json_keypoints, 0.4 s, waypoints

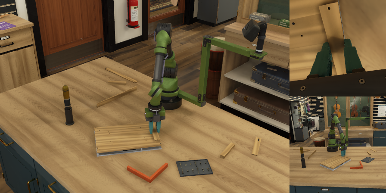R 304 182 45, 1 0 -100, -82 57 -1, 26. Camera 1329 1145 1051, -61 -61 -50, -71 70 0
{"arm": {"points": [302.7, 181.4, 165.4, 322.5, 168.8, 45.5, 284.9, 194.8, 45.3]}}

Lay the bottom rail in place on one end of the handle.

{"arm": {"points": [302.8, 182.0, 161.0, 311.3, 176.1, 41.0, 293.8, 187.9, 41.0]}}
